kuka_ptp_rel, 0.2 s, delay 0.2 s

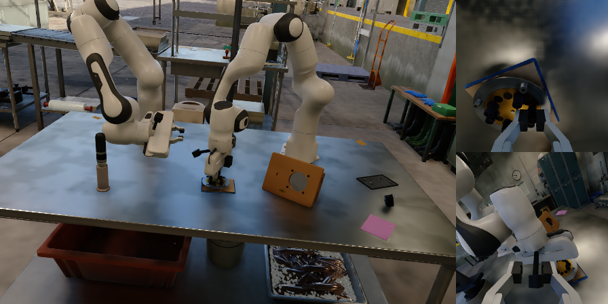R joints -72 38 66 153 72 63 48, 409 -157 956, -1 100 8, 86 5 -50, 24. L joints 70 27 -18 136 24 19 104, 389 -10 799, 0 0 -100, -96 28 0, 10. Camera 1668 50 1460, -91 -2 -40, -6 99 9

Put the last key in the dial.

L: PTP_REL {A1 -0.32, A2 0.14, A3 0.29, A4 -0.05, A5 -0.07, A6 -0.10, A7 -0.83}
L: GRIP(0.0)
